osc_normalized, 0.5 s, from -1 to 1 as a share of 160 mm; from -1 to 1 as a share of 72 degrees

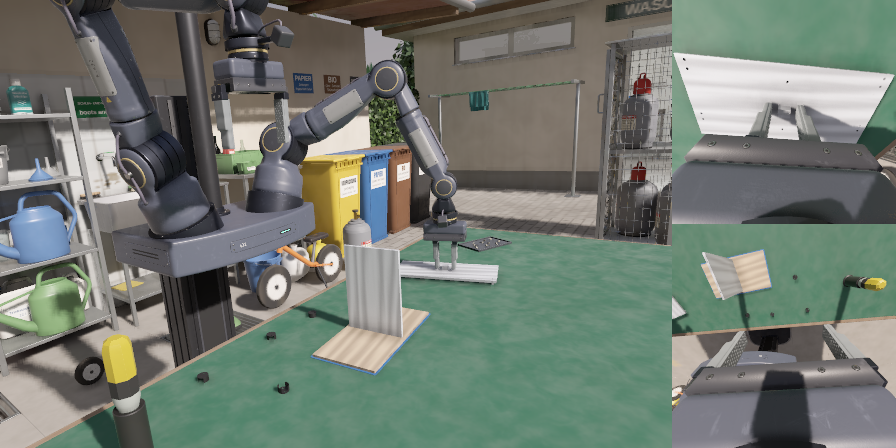R 399 -198 420, 0 0 -100, 0 -100 0, 110. L 460 392 29, 0 1 -100, -96 -27 0, 34. Base. Camera 954 -698 436, -61 76 -23, 79 61 -7

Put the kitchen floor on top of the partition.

[-0.001, -0.008, -0.005, 0.000, 0.000, 0.000, -1.00, -0.001, 0.000, 0.006, 0.000, 0.000, 0.000, 1.00, 0.000, 0.000, 0.000]
